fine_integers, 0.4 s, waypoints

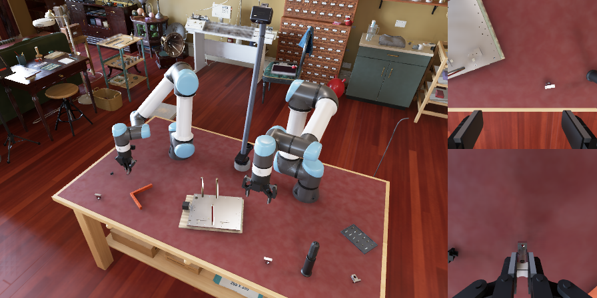R 387 -576 65, 0 -1 -100, -14 99 -1, 11. L 498 260 313, 2 0 -100, 0 100 0, 85. Camera 1371 488 1252, -72 -33 -61, -42 91 2
38690,-57561,6522,-2199,31303,-150,1071,49843,25952,31344,-5,31264,-13,8540

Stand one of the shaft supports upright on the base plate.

39543,-44663,13583,-2995,31232,-107,561,49838,25950,31352,-3,31260,-20,8540
